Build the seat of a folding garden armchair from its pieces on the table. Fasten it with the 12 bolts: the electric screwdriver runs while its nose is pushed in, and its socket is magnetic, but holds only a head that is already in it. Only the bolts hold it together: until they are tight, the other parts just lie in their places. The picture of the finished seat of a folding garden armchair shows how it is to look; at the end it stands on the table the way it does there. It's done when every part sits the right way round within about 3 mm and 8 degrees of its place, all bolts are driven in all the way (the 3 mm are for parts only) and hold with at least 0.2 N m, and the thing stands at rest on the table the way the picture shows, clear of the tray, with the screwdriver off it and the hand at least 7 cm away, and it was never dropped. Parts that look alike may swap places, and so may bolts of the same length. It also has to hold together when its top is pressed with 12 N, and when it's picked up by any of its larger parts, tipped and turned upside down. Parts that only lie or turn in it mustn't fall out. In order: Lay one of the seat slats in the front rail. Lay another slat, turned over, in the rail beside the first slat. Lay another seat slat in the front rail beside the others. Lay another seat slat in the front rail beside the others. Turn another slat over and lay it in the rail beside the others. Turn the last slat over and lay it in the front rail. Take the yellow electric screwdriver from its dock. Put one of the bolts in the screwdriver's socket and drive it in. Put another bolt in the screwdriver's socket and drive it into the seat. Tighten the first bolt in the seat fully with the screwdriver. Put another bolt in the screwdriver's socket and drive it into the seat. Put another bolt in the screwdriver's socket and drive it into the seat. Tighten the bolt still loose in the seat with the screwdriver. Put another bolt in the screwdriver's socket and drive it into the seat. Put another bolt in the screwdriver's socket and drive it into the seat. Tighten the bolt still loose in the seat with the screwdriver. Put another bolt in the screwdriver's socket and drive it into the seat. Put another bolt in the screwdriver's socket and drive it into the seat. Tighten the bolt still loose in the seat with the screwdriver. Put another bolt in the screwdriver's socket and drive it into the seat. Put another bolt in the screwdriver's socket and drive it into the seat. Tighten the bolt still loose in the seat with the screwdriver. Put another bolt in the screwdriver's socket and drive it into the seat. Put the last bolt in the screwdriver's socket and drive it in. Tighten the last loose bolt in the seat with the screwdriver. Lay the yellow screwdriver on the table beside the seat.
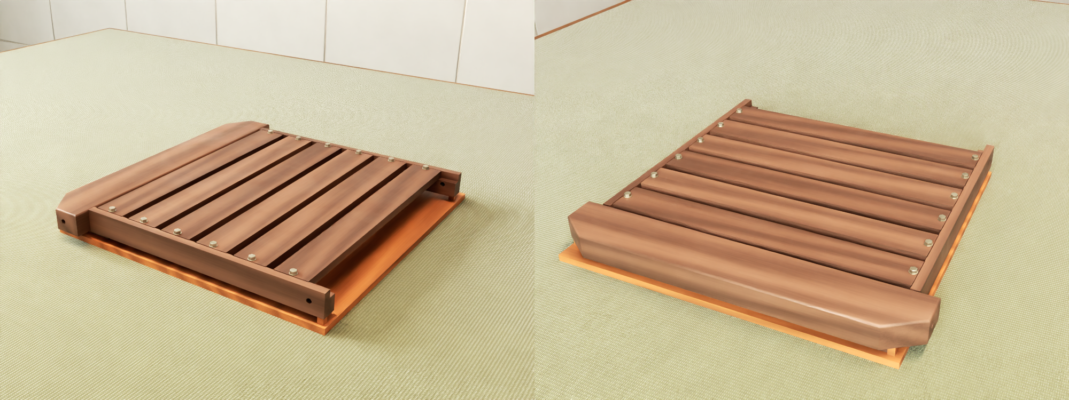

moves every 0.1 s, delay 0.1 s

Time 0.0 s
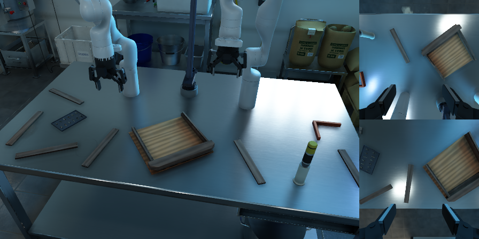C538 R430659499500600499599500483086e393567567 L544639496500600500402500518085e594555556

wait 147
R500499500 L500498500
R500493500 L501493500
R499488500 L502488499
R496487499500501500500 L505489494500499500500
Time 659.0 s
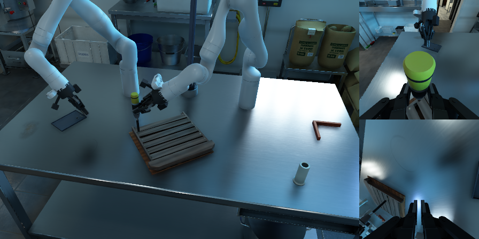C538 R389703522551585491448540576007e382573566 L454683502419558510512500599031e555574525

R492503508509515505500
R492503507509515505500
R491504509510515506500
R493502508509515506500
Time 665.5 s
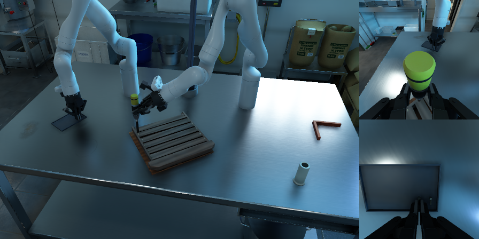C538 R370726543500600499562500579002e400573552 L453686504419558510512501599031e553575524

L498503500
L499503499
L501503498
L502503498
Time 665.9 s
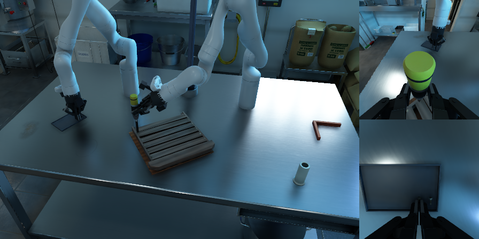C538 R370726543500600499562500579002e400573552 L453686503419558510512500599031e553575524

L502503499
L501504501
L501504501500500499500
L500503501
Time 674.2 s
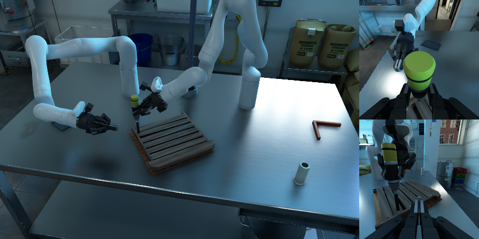C538 R433698489598512482482499402002e335641563 L453687504419558510512500599031e553576523

hold
hold
hold
hold
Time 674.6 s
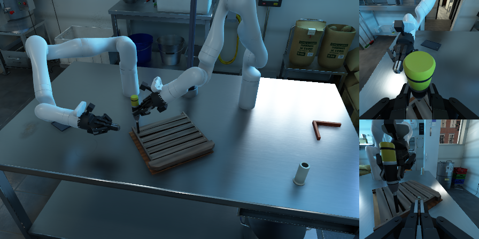C538 R433698489598512482482499402002e335641563 L453687504419558510512500599031e553576523

hold
hold
hold
hold
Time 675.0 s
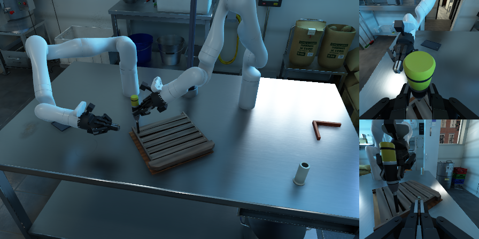C538 R433698489598512482482499402002e335641563 L453687504419558510512500599031e553576523

L500499499
L500499498
L500500497
hold
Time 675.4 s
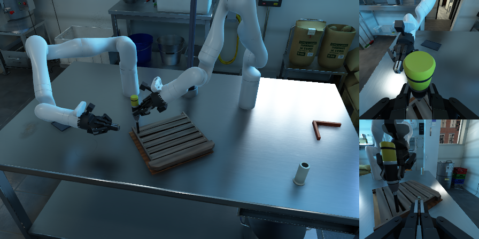C538 R433698489598512482482499402002e335641563 L453687503420558510513500599031e553576523

L501501498
L501502499
L502503500
L502503500
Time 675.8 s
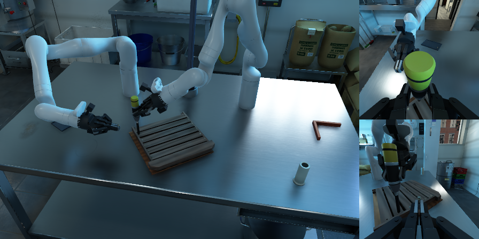C538 R433698489598512482482499402002e335641563 L454687503419558510513500599031e553576522

hold
L501503499
L501502499
L501501499
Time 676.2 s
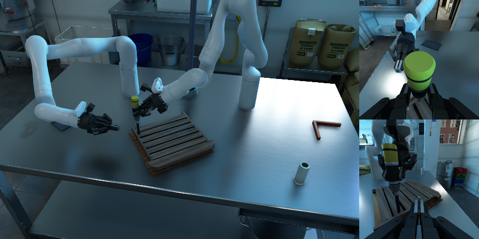C538 R433698489598512482482499402002e335641563 L454687503419558510513500599031e553576522

L500499500
L499498500
hold
L499497501
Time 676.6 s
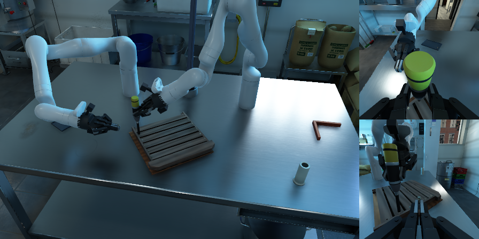C538 R433698489598512482482499402002e335641563 L454687502420559510512500599031e553576522

hold
hold
hold
hold
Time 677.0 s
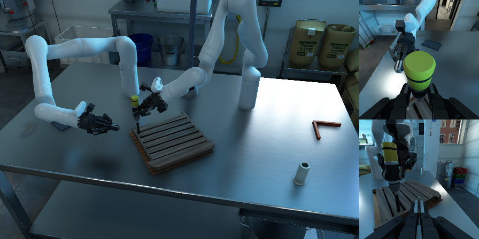C538 R433698489598512482482499402002e335641563 L453687503419558510512500599031e553576523

hold
hold
hold
hold
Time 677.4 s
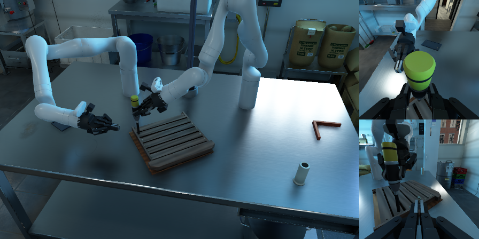C538 R433698489598512482482499402002e335641563 L453687503419558510512500599031e553576523

hold
hold
L500500500
hold
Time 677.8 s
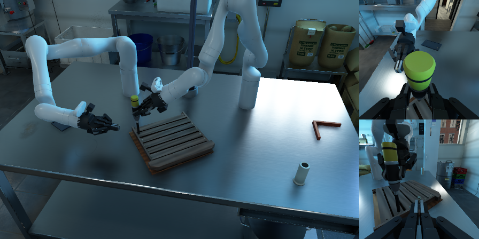C538 R433698489598512482482499402002e335641563 L453687503419558510512500599031e553576523

L500501501
L501502501
L501503500
hold
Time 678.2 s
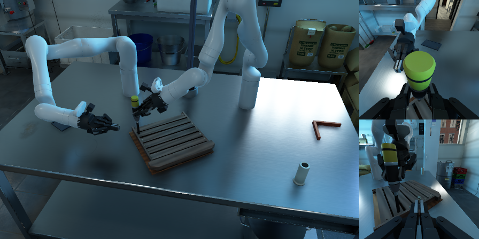C538 R433698489598512482482499402002e335641563 L453687503419558510512500599031e553576522

L502502499
L502502498
hold
L501501498
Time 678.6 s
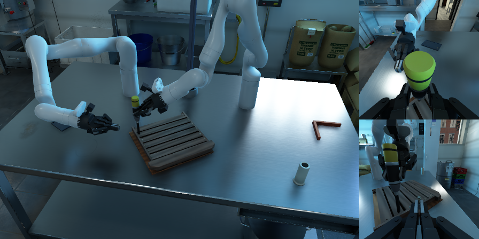C538 R433698489598512482482499402002e335641563 L454687502419558510513500599031e553576522

L501501498
hold
L501501498
L502501499
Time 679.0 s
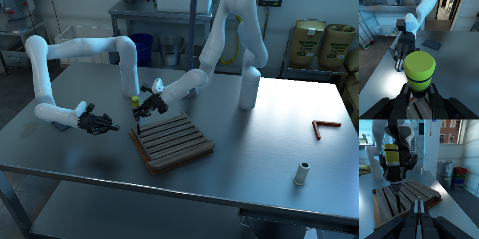C538 R433698489598512482482499402002e335641563 L454688502419558511513499599031e553577522

L501501500
hold
L500502501
L500503502
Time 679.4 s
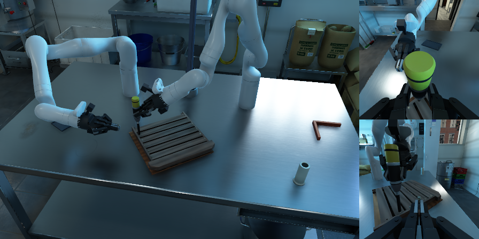C538 R433698489598512482482499402002e335641563 L454688502419558510512500599031e553577522

L501505502
L502507501
L502507501
hold
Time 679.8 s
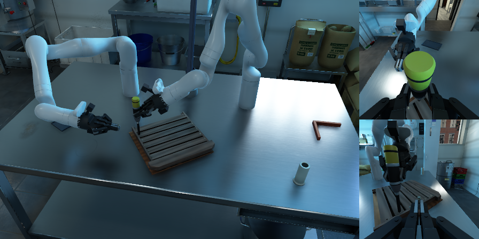C538 R433698489598512482482499402002e335641563 L454688502419557510512500599031e553577521

hold
L501506501
hold
L501506501
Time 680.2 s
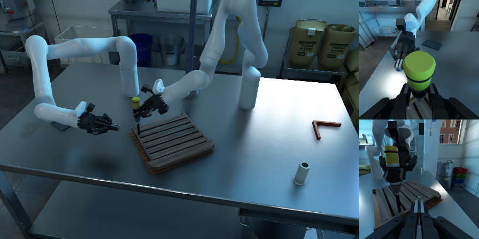C538 R433698489598512482482499402002e335641563 L454689502419557510512500599031e553577521

L501506501
L501507502
L500506502
hold
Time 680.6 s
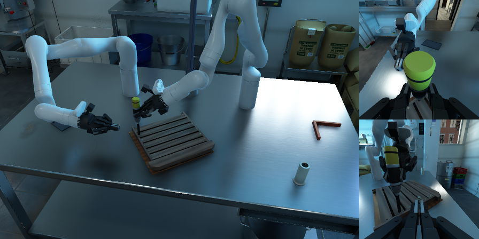C538 R433698489598512482482499402002e335641563 L454689502419557510512500599031e553577521

hold
hold
hold
hold
